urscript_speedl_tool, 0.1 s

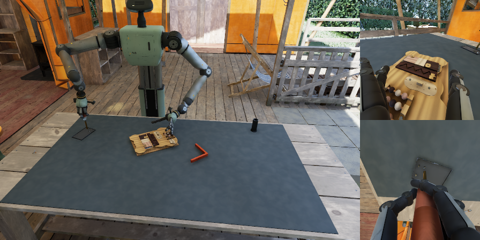R -709 840 1476, -10 99 7, -2 6 -100, 25, tips 0 -12 142, 23 -9 142, 0 30 148, -23 -3 145. L -147 893 1403, -70 21 -69, -70 0 71, 126, tips 0 76 145, 23 -102 130, 0 -74 147, -23 -102 129. Base. Camera 987, 0 52 86, 100 0 0

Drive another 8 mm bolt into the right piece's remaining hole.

speedl(in_tool([0.008, 0.005, 0.013, 0.00, 0.00, 0.00]), a=5) # right
rq_move(236) # right
set_thumb([0.000, 0.000, 0.000]) # right
set_index([0.000, 0.000, 0.000]) # right
set_middle([0.000, 0.000, 0.000]) # right
set_ring([0.000, 0.000, 0.000]) # right
speedl(in_tool([0.000, 0.000, 0.000, 0.00, 0.00, 0.00]), a=5) # left
rq_move(0) # left
set_thumb([0.000, 0.000, 0.000]) # left
set_index([0.000, 0.000, 0.000]) # left
set_middle([0.000, 0.000, 0.000]) # left
set_ring([0.000, 0.000, 0.000]) # left
set_base([0.000, 0.000, 0.00])
